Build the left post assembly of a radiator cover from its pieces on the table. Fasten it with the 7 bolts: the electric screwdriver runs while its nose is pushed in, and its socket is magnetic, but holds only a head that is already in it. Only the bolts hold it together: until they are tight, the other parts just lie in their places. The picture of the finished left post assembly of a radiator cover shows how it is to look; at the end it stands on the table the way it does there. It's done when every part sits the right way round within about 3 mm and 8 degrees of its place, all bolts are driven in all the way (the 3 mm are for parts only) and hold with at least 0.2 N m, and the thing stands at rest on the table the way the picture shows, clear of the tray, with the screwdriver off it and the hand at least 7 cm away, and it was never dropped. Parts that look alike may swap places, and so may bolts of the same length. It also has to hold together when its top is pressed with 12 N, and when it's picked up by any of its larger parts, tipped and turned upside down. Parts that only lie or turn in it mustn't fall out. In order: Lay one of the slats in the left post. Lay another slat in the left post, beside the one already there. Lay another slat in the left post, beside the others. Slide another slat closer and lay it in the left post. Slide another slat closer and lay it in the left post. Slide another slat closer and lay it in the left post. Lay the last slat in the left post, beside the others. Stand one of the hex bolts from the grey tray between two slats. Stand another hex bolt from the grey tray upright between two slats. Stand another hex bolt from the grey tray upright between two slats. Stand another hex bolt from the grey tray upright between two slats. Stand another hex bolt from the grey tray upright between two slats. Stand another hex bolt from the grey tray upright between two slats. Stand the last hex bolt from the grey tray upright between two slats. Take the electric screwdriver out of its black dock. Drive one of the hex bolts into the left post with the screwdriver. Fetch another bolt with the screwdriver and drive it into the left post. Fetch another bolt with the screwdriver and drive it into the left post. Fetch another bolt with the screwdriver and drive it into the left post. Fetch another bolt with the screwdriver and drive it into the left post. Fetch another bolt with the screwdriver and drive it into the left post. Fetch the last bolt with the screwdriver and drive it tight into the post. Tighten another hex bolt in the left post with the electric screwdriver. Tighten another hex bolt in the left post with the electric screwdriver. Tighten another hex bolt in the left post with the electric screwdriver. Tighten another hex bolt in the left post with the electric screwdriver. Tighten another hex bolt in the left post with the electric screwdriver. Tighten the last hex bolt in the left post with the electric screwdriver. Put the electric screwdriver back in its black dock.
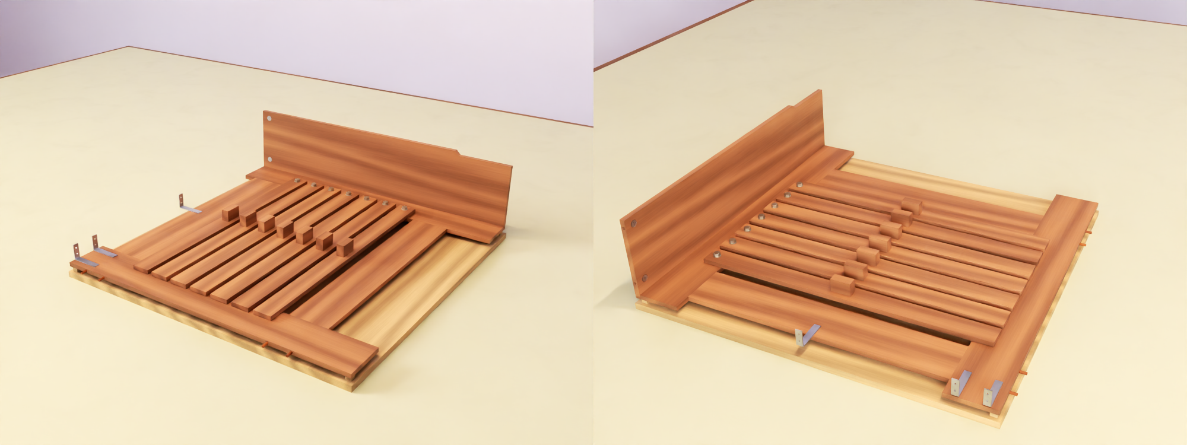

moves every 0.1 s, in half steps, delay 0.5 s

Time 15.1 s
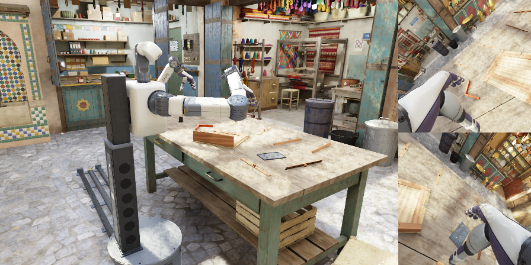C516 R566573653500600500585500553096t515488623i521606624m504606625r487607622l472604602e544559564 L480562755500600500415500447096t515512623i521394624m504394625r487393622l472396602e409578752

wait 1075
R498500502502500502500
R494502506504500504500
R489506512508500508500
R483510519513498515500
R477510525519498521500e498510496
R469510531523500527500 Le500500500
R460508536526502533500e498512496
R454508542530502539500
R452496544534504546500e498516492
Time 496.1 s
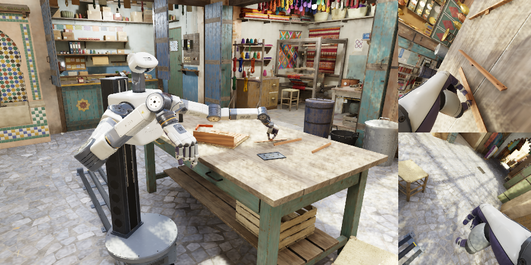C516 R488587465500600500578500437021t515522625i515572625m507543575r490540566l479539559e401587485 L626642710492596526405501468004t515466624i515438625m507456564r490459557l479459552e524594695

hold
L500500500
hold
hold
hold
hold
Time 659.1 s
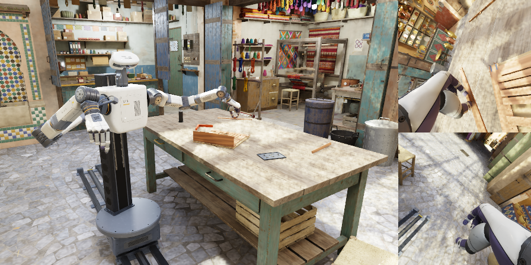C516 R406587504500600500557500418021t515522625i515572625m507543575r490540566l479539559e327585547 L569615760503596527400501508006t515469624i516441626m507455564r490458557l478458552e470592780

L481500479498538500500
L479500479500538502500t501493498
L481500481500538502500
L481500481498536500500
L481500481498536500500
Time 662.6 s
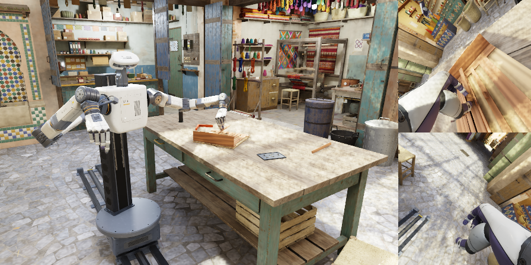C516 R406587504500600500557500418021t515522625i515572625m507543575r490540566l479539559e327585547 L540630727522597487550500587006t515469624i516441626m507455564r490458557l478458552e471596778

hold
hold
hold
hold
hold
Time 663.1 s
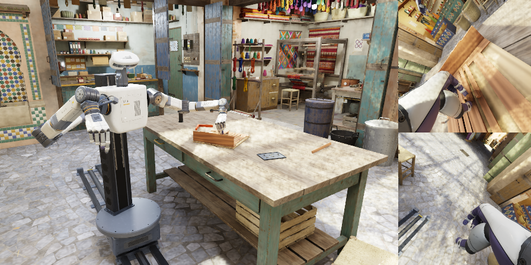C516 R406587504500600500557500418021t515522625i515572625m507543575r490540566l479539559e327585547 L540638727522597486550501587006t515469624i516441626m507455564r490458557l478458552e470599778

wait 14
Lt501494499
hold
hold
Lt501493498
hold
hold
hold
hold
hold
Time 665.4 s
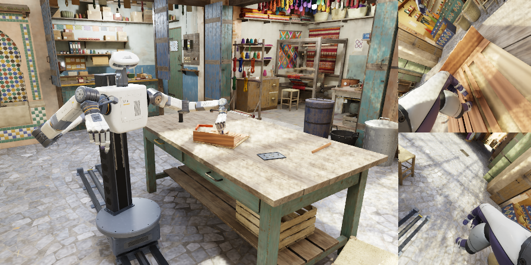C516 R406587504500600500557500418021t515522625i515572625m507543575r490540566l479539559e327585547 L540638727522597486550501587006t516469624i516441626m507455564r490458557l478458552e470599778

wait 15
Li501508497
Lt500494498
hold
Li501507498
hold
hold
hold
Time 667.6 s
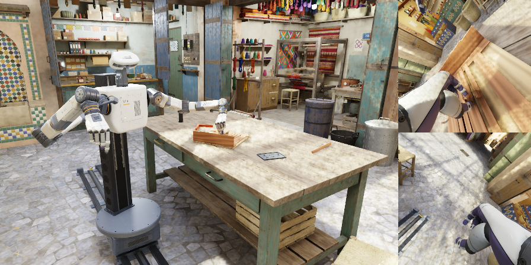C516 R406587504500600500557500418021t515522625i515572625m507543575r490540566l479539559e327585547 L540638727522597486550501587006t516469624i516441626m507455564r490458557l478458552e470599778

hold
hold
hold
hold
hold
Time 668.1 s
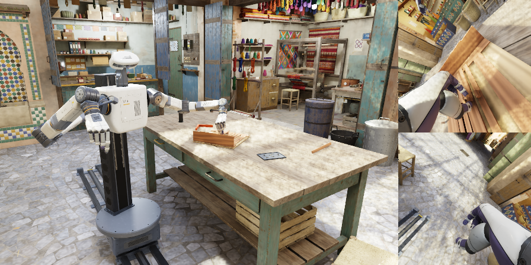C516 R406587504500600500557500418021t515522625i515572625m507543575r490540566l479539559e327585547 L540638727522597486550501587007t515470624i516441625m507455564r490458557l478458552e470599778

hold
hold
hold
hold
hold
hold
hold
hold
hold
Lt501493499
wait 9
Lt500493498
hold
hold
hold
L500502500498502500500
L500506498496504502500
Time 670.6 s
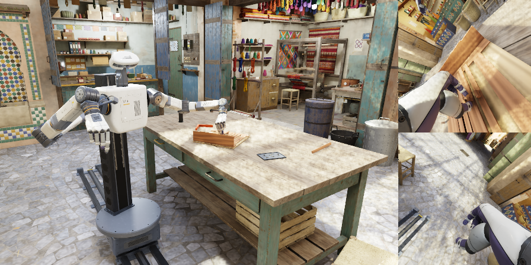C516 R406587504500600500557500418021t515522625i515572625m507543575r490540566l479539559e327585547 L540638727522597486550501587006t516470624i516441625m507455564r490458557l478458552e470599778

L500510498
L500512500
L500510500
L500508500
hold
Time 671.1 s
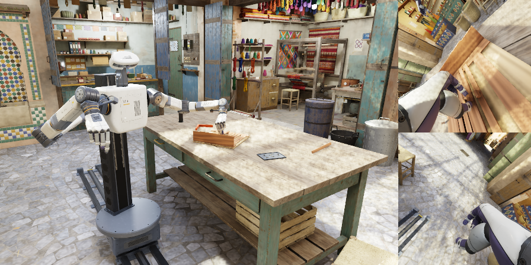C516 R406587504500600500557500418021t515522625i515572625m507543575r490540566l479539559e327585547 L540638727522596485551501586006t515469624i516441625m507455564r490458557l478458552e470599778

L500504500
hold
hold
hold
hold
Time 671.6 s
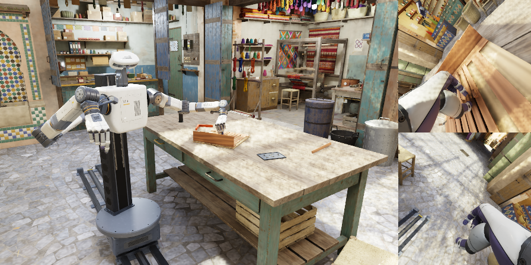C516 R406587504500600500557500418021t515522625i515572625m507543575r490540566l479539559e327585547 L540641727521596484552502586006t515469624i516441625m507455564r490458557l478458552e470600777

hold
hold
Li501507498
Lt501493498
hold
hold
hold
hold
hold
hold
hold
hold
hold
hold
hold
hold
hold
hold
hold
hold
hold
hold
hold
hold
hold
hold
hold
hold
hold
hold
hold
Lt502493499
hold
hold
Lt501493498
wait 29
L500502502
L498502502
L496502502
Lt501495499i501505499
Lt500499500i500501500
Lt500504500i499493500m500500501r500500501l500500501
Lt500509500i499488500m500501503r500501503l500501502
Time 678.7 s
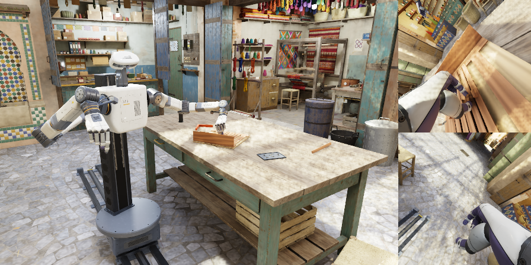C516 R406587504500600500557500418021t515522625i515572625m507543575r490540566l479539559e327585547 L540641727521596484552502586006t515469624i516441626m507455564r490458557l478458552e470600777

Lt499508500m499501505r500501505l500501504
Lt499508501i499495500m499501507r500501506l501502505
Lt500507501i500495500r500501505
L500498500t500502500m500500502r500501504l501501503
Lt500501500m500500502
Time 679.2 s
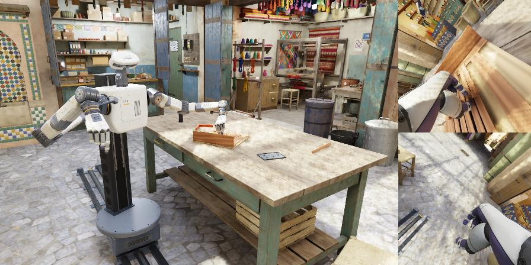C516 R406587504500600500557500418021t515522625i515572625m507543575r490540566l479539559e327585547 L540641727521596484552502586007t516469624i516439625m507455565r490458557l478458553e469601777

Lm500500502
hold
L500494500t500499500
L500488500e500490504
L500480500
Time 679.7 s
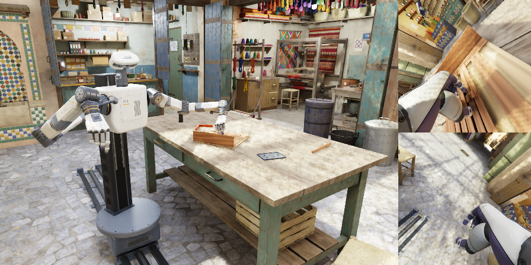C516 R406587504500600500557500418021t515522625i515572625m507543575r490540566l479539559e327585547 L540641727521596484551502586021t515479624i515428625m506457572r490460565l479461559e469601777

L500474500
L500472500
L500474500
L500484500
L500494500
hold
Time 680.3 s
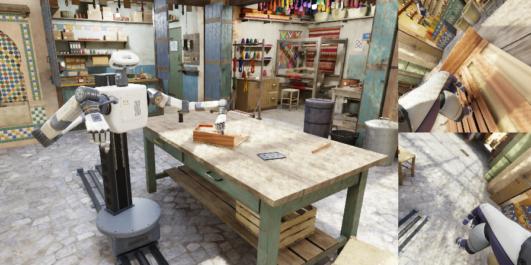C516 R406587504500600500557500418021t515522625i515572625m507543575r490540566l479539559e327585547 L539639727521596484552502586021t515478624i515428625m506457574r490460566l479461559e470599778

hold
hold
hold
hold
hold
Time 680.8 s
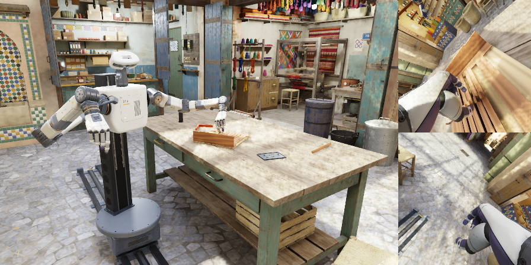C516 R406587504500600500557500418021t515522625i515572625m507543575r490540566l479539559e327585547 L539634727521596484552502586021t515478624i515428625m506457574r490460566l479461559e470598778

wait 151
L500488500
L500466500
L500446500
L500434502
L500436502
L500452500e508476504
L500470500
hold
hold
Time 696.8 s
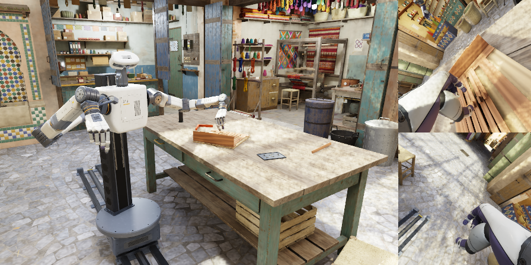C516 R406587504500600500557500418021t515522625i515572625m507543575r490540566l479539559e327585547 L539628727521596484551503586021t515478624i515428625m506457574r490460566l479461559e471596778

hold
hold
hold
hold
B504499500
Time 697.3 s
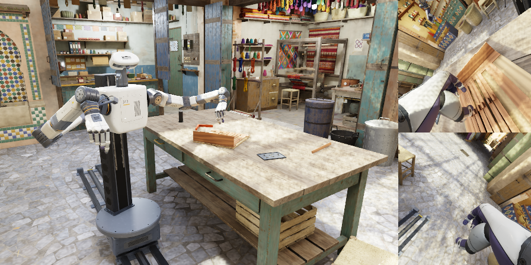C516 R406587504500600500557500418021t515522625i515572625m507543575r490540566l479539559e328586547 L539617727521596484551502586021t515478624i515428625m506457574r490460566l479461559e473592779

B510497500
B517494500
B524492500
L502500496 B532490500
B538487500
B543485500
B548484500
B553483500
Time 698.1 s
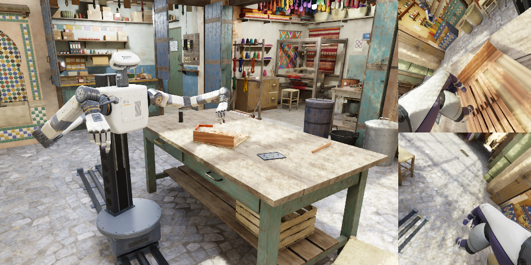C516 R408587501500600500557500418021t515522625i515572625m507543575r490540566l479539559e330586544 L541617724522596484551503586021t515478624i515428625m506457574r490460566l479461559e475592775

B557481500
B560480500
B565479500
B566478500
B568477500
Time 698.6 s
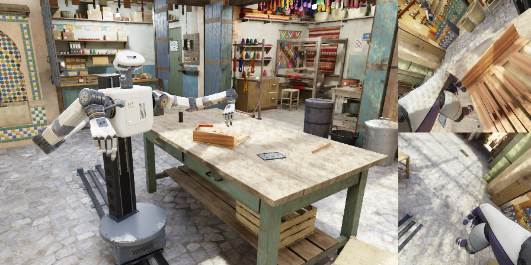C516 R420587482500600500557500418021t515522625i515572625m507543575r490540566l479539559e341586525 L553617705522596484551502586021t515478624i515428625m506457574r490460566l479461559e486591756

B568478500
B569478500
B568477500
B566478500
B564479500
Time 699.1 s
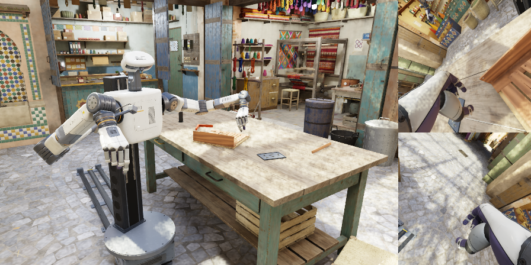C516 R438587452500600500557500418021t515522625i515572625m507543575r490540566l479539559e360586495 L572617675521596484551503586021t515478624i515428625m506457574r490460566l479461559e505591726

B560480500
B556481500
B553482500
B548485500
B543486499
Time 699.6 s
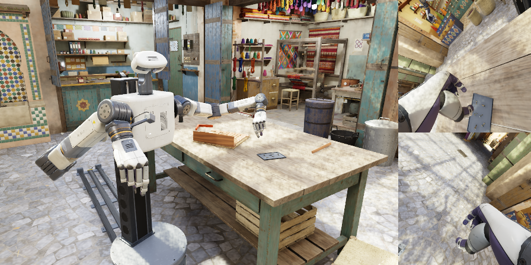C516 R459587419500600500557500418021t515522625i515572625m507543575r490540566l479539559e380586462 L593617642521596484551502586021t515478624i515428625m506457574r490460566l479461559e526591694

B537487500
B530490500
B524493500
B517495500
B509496500
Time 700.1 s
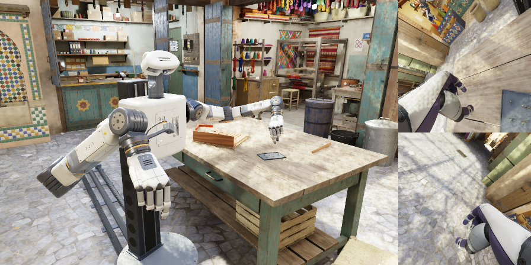C516 R475587392500600500557500418021t515522625i515572625m507543575r490540566l479539559e397586435 L609617615521596485551502586021t515478624i515428625m506457574r490460566l479461559e542591667

hold
hold
hold
hold
hold
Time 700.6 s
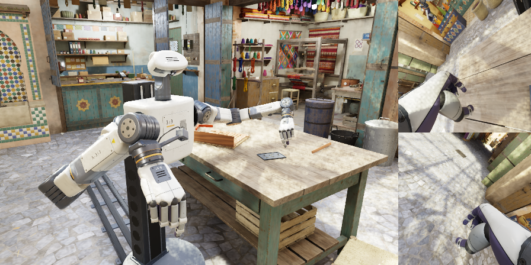C516 R484587378500600500557500418021t515522625i515572625m507543575r490540566l479539559e405586422 L618617601521596485551502586021t515478624i515428625m506457574r490460566l479461559e551591653

hold
hold
hold
hold
hold
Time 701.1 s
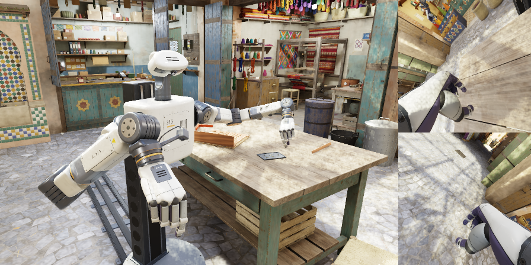C516 R484587378500600500557500418021t515522625i515572625m507543575r490540566l479539559e405586421 L618617601521596484552503586021t515478624i515428625m506457574r490460566l479461559e551591652

hold
hold
hold
hold
hold
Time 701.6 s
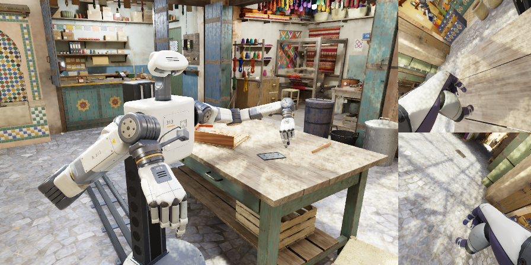C516 R484587378500600500557500418021t515522625i515572625m507543575r490540566l479539559e406586421 L618617600521596484552502586021t515478624i515428625m506457574r490460566l479461559e551591652

L504500502500498500500t500499500i500501500
L514504511500492496500t500494499i500505499m500500499r500500499l500500499
L525508523500484494500t501490498i501510498m500500497r500500497l500500497
L538512536502476490500t501486497i502514497
L550512544503470488500t501492498i501508498m500500497r500500497l500500497
L556516549503466486500t499507502i499494502m500500499r500500499l500500499
L558514551503464486500t499510503m500500502r500500502l500501502
L558514551503464486500t499508502r500500502e494506504
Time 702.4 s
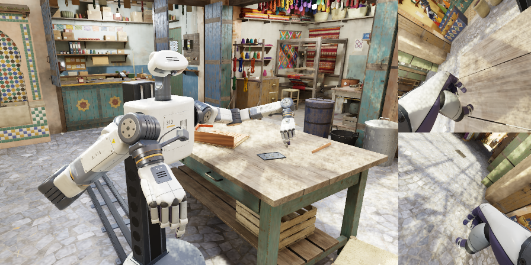C516 R484587378500600500557500418021t515522625i515572625m507543575r490540566l479539559e406586421 L620618602524596485548502588016t515475624i515431625m506457573r490460565l479461559e551592652

L558514551503464484500i499499500r500500502l500500502
L558514549503466484500m500500502r500500502l500500502
L560514549503464484500t500499500i500501500
L560516551503464484500l500500501
L560518551503466484500t500498500
